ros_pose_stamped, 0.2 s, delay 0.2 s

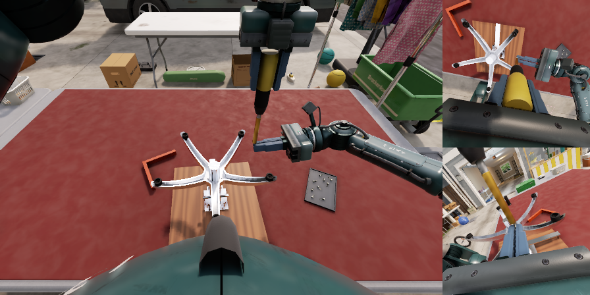R 459 -97 225, -3 99 -16, 98 0 -21, 2. L 460 -86 407, -3 0 -100, 0 -100 0, 34. Base. Head 0 47. Camera 109 0 597, 68 0 -73, 0 -100 0
right_pose: {position: {x: 0.4588, y: -0.0973, z: 0.2249}, orientation: {x: -0.585, y: -0.489, z: -0.398, w: 0.509}}
right_gripper: {position: 0.0018}
left_pose: {position: {x: 0.4595, y: -0.0860, z: 0.4066}, orientation: {x: 1.000, y: -0.002, z: -0.013, w: 0.000}}
left_gripper: {position: 0.0345}
base: {forward: 0.0000, left: 0.0000, turn_left: 0.000}
head: {pan: 0.001, tilt: 0.821}

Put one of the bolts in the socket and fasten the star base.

right_pose: {position: {x: 0.4555, y: -0.0961, z: 0.2267}, orientation: {x: -0.582, y: -0.492, z: -0.403, w: 0.507}}
right_gripper: {position: 0.0000}
left_pose: {position: {x: 0.4592, y: -0.0857, z: 0.4070}, orientation: {x: 1.000, y: -0.002, z: -0.013, w: 0.000}}
left_gripper: {position: 0.0000}
base: {forward: 0.0000, left: 0.0001, turn_left: 0.000}
